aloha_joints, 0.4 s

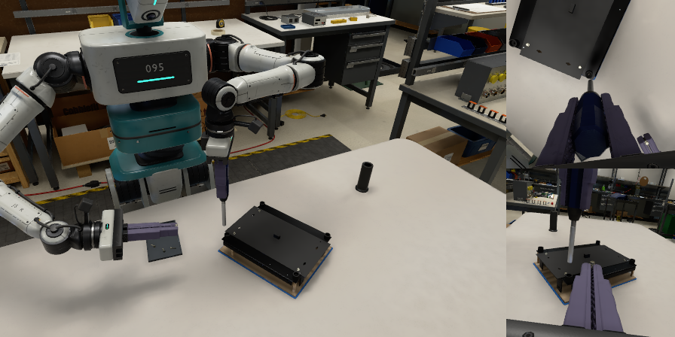R joints 34 54 -64 95 -25 40 -108, 439 -62 157, 17 98 -15, 99 -17 -1, 2. L joints 94 28 -89 104 -86 92 -44, 422 82 230, 0 0 -100, 86 -50 0, 29. Torso joints 394. Base. Camera 1091 -165 782, -74 37 -57, 43 90 2
[1.637, 0.487, -1.553, 1.820, -1.499, 1.604, -0.760, 0.22, 0.596, 0.936, -1.122, 1.664, -0.437, 0.704, -1.877, 0.01, 0.394, 0.000, 0.000, 0.000]

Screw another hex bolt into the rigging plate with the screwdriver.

[1.740, 0.257, -1.514, 1.597, -1.404, 1.663, -0.743, 0.00, 0.599, 0.939, -1.122, 1.670, -0.437, 0.702, -1.873, 0.00, 0.391, 0.000, 0.000, 0.000]
